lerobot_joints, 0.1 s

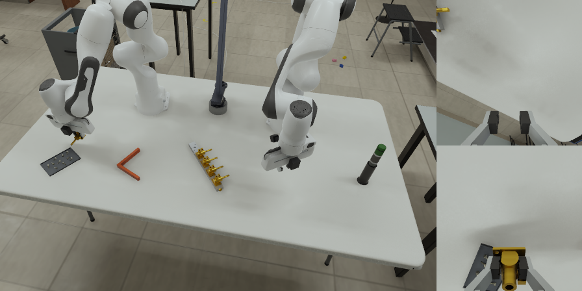R joints 36 21 -62 148 39 36 -52, 411 -568 90, -8 10 -99, 14 99 9, 21. L joints -122 6 123 146 -8 37 42, 510 348 191, 0 0 -100, -57 82 0, 26. Camera 1295 226 1075, -69 -12 -72, -19 98 2
{"right_j1.pos": 36.0, "right_j2.pos": 20.8, "right_j3.pos": -61.7, "right_j4.pos": 147.6, "right_j5.pos": 39.2, "right_j6.pos": 35.9, "right_j7.pos": -51.8, "right_grip.pos": 27, "left_j1.pos": -122.0, "left_j2.pos": 5.7, "left_j3.pos": 122.7, "left_j4.pos": 146.3, "left_j5.pos": -7.7, "left_j6.pos": 37.0, "left_j7.pos": 42.0, "left_grip.pos": 33}

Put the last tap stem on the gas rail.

{"right_j1.pos": 38.4, "right_j2.pos": 18.8, "right_j3.pos": -57.3, "right_j4.pos": 147.2, "right_j5.pos": 37.3, "right_j6.pos": 33.9, "right_j7.pos": -56.8, "right_grip.pos": 1, "left_j1.pos": -122.0, "left_j2.pos": 5.8, "left_j3.pos": 122.7, "left_j4.pos": 146.3, "left_j5.pos": -7.7, "left_j6.pos": 37.0, "left_j7.pos": 42.0, "left_grip.pos": 33}
